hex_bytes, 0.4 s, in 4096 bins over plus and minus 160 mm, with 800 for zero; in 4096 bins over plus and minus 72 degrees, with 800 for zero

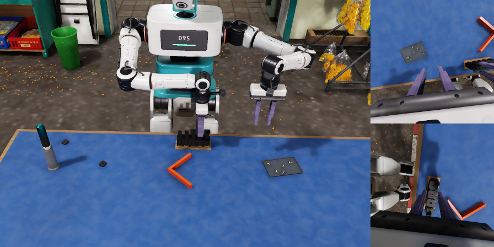R 76 992 1156, 0 100 0, -1 0 -100, 38. L 320 880 1084, 0 100 -1, -100 0 4, 41. Base. Camera 1082, 1 64 77, 100 -1 0

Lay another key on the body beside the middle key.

7258206A481D861899AA3800800800800800800AEF800800800
